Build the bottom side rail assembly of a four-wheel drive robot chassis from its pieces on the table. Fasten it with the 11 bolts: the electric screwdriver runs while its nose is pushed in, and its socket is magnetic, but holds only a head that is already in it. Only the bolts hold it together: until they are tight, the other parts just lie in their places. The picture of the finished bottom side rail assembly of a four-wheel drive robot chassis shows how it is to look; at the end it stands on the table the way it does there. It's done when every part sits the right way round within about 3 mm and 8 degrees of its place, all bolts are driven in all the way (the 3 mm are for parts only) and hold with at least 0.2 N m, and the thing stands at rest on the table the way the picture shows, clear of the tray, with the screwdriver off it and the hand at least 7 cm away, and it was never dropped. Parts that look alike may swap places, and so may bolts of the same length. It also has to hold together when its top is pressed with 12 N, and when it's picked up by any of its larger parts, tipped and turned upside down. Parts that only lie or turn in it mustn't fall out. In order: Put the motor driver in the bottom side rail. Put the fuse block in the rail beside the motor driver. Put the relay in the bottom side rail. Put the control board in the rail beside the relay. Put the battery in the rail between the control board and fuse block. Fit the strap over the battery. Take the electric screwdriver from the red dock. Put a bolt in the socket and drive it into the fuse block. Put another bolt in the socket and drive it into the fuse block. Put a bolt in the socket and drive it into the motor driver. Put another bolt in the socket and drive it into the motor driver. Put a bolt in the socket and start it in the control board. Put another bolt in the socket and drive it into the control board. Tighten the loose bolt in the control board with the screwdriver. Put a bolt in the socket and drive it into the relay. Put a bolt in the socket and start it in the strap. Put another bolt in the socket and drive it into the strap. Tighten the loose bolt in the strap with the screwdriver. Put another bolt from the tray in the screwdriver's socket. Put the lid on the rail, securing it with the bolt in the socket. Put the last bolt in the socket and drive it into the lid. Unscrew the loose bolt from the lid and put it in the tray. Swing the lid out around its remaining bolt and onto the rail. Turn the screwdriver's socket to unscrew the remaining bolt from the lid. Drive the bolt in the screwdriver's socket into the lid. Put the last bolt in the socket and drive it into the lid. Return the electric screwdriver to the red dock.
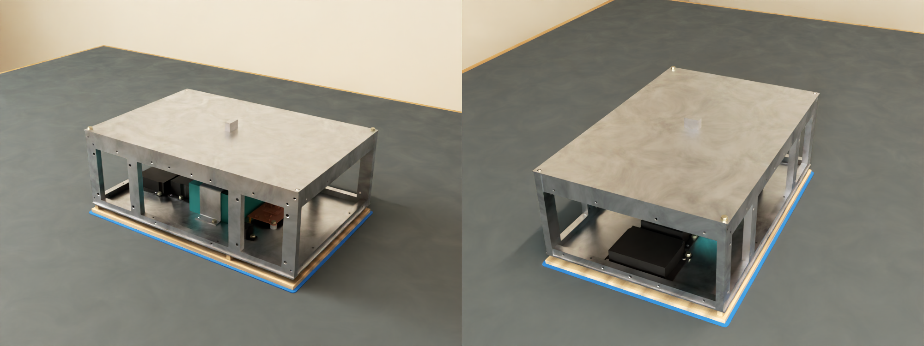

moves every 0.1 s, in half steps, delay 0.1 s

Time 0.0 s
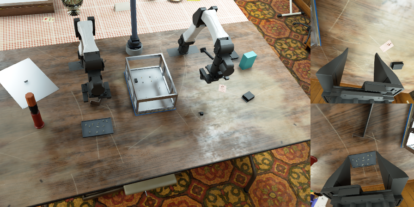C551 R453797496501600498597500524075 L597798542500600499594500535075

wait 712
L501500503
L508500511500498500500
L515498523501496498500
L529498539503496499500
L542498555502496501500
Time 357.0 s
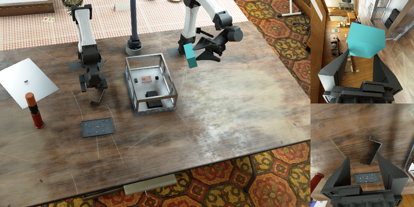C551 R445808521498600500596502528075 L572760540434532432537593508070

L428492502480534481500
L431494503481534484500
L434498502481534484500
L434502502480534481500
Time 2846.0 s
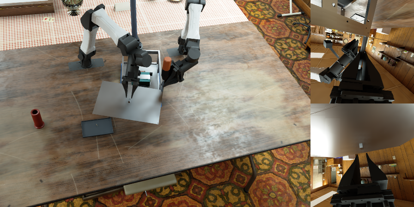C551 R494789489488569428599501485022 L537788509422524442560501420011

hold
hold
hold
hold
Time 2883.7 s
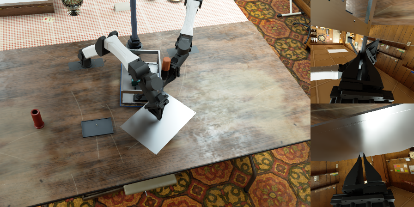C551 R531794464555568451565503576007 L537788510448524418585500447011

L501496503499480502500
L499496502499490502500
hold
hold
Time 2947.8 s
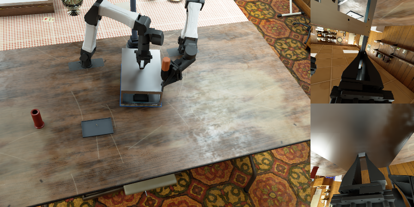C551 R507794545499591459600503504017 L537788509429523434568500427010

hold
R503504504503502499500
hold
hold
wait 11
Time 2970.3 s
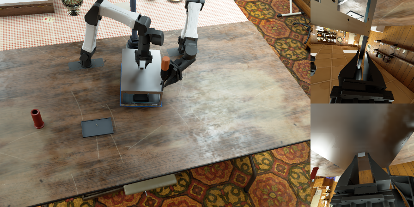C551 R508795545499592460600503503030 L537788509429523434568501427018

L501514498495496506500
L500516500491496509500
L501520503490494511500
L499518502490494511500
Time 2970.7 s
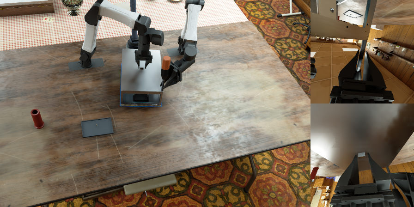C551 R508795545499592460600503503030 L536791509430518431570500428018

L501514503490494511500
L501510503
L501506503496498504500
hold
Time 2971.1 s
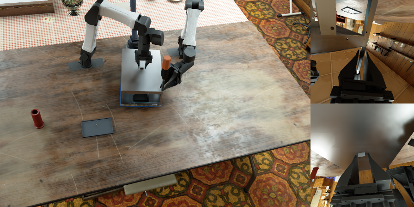C551 R508795545499592460600503503030 L537794510431510428572500431018

L500502500
L500502500499500502500
hold
L500500500
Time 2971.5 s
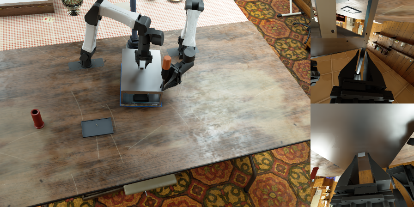C551 R508795545499592460600503503030 L537795510431508428572500431018

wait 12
L500498500
L501496498
L502496496501498503500
hold
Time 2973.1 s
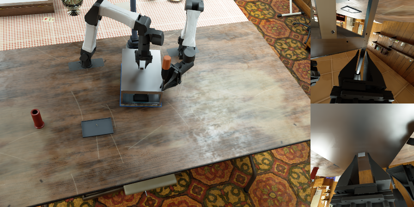C551 R508795545499592460600503503030 L536795510431508428572500431018

hold
L500498500
L500498500500500500482
hold
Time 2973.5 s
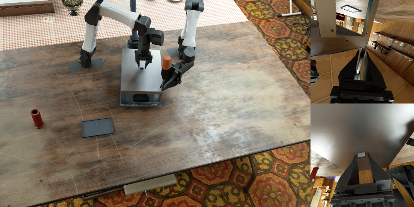C551 R508795545499592460600503503030 L536794509432508428573501431018

hold
hold
hold
hold
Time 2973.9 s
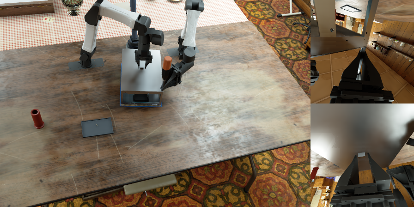C551 R508795545499592460600503503030 L536794509432508427573501431010

hold
hold
hold
hold
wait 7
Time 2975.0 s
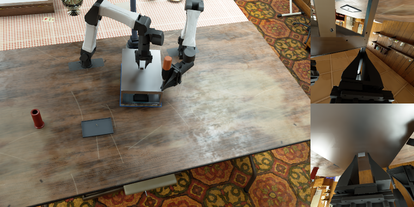C551 R508795545499592460600503503030 L536794509432508427573501431011

hold
hold
hold
hold
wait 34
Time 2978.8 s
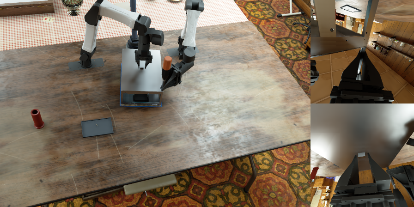C551 R508795545499592460600503503030 L536794509432508427573501431011

hold
hold
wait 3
R502496501
R503492499
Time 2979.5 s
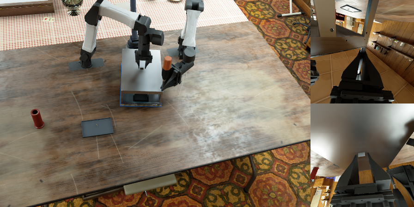C551 R508795545499592460600503503030 L536794509432508427573501431011

R498482495502504496500
R493470487501506494500
R486458479505508487500
R480450472507508481500
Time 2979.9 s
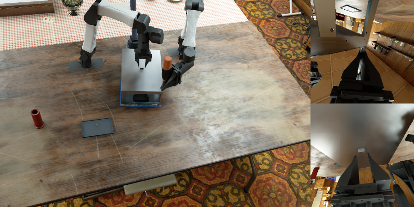C551 R507791544501592460600500501030 L536794509432508427573501431011

R481450470509504473500
R486456470509498469500
R493462474508492466500
R500470478504484466500
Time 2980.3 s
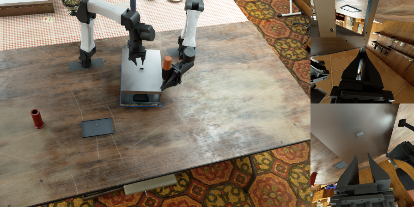C551 R504782538517592465598482499030 L536794509432508427573501431011

R507476481501478467500
R513482484496474469500
R516486486493472470500
R516488486490472470503
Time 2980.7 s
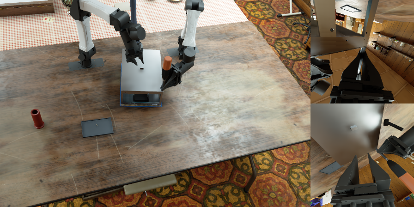C551 R505777534540586469591462513030 L536794509432508427573501431011

R518488487488472474500
R520488488486472475506
R518490487484472474500
R518490487481472475504
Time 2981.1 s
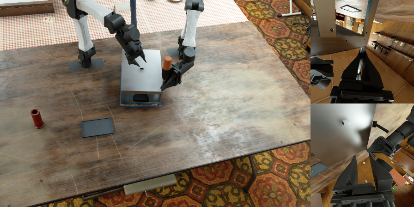C551 R508775532560575472580449533036 L536794509432508427573501431011

R518490482479472476500
R519490480478474478503
R519490480476474477500
R518488482476476477503
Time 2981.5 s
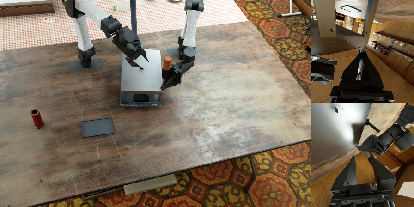C551 R511774528575561475564444553043 L536794509432508427573501431011

R516488481475476478500
R516490481472476479503
R514490480471476481500
R514490480471478481504
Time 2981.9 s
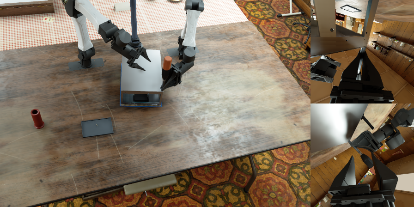C551 R514772525585547478548446569049 L536794509432508427573501431011

R513490479470480480500
R513490478470480480503
R513490478469480482500
R512488477468480484500
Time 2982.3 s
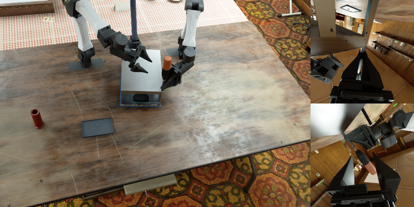C551 R516770521594530483529458586056 L536794509432508427573501431011

R510488476466482483500
R510490476466484483500
R511490474466484483500
R514490473466486483500
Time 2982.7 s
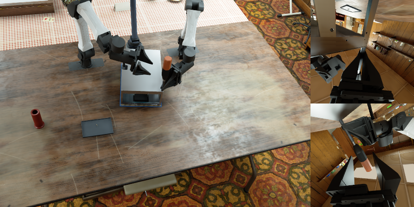C551 R518768516598517489515475596056 L536794509432508427573501431011

R514490471468488484500
R514494473470490485500
R513496475475492487500
R511496479484496492500
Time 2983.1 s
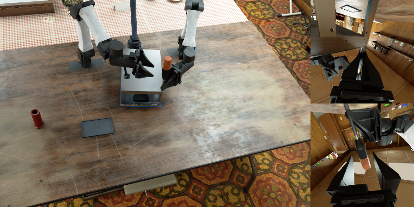C551 R521767511600505494506494600056 L536794509432508427573501431011

R507498486491498495500
hold
hold
hold
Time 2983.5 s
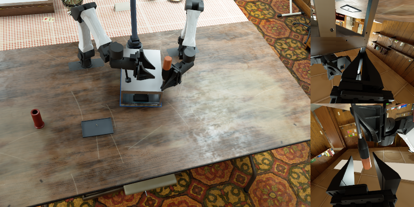C551 R522766509600502495505499600056 L536794509432508427573501431011

hold
hold
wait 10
R502498501
R506498501
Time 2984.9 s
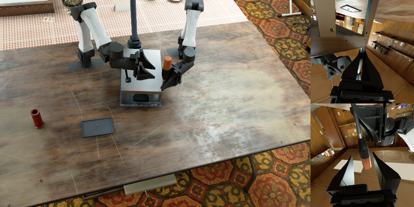C551 R522766508600502495505499600056 L536794509432508427573501431011

R511500501
R517498502498500499500
R525498504
R532496503
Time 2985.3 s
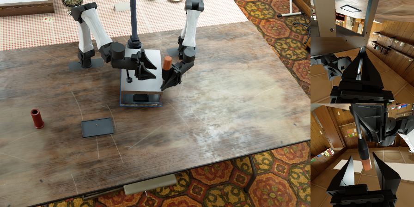C551 R523766508600502495505500600056 L536794509432508427573501431011

R538498501
R540500500498500499500
R540504500
R536504500
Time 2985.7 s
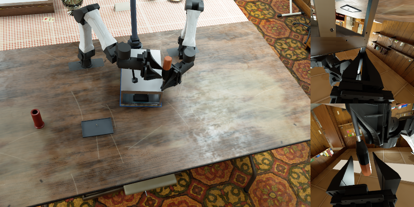C551 R531766509600501495505500600056 L536794509432508427573501431011

R530502499
R521500499
R513498500
hold
